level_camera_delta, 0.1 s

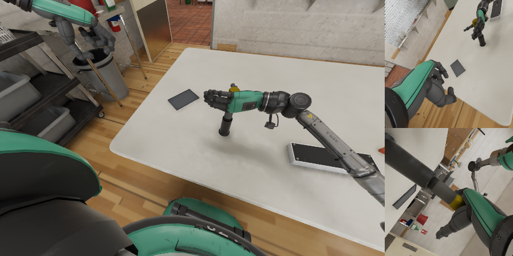R 84 311 369, -50 8 86, -86 6 -51, 96, tips 15 -12 123, 21 105 124, 4 105 125, -12 106 122, -28 102 103. L -272 170 377, 0 100 0, -86 0 -51, 15, tips 18 -26 107, 18 -68 108, 6 -44 74, -9 -41 66, -21 -39 59. Base. Head 20 46. Camera 487, -5 82 57, 100 6 0

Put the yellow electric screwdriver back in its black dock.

R500500500500500500500t500499500i500500500m500501500r500502500l500501499 L500500500t500500500m500500500r500500500l500500500 B500500500 E500500
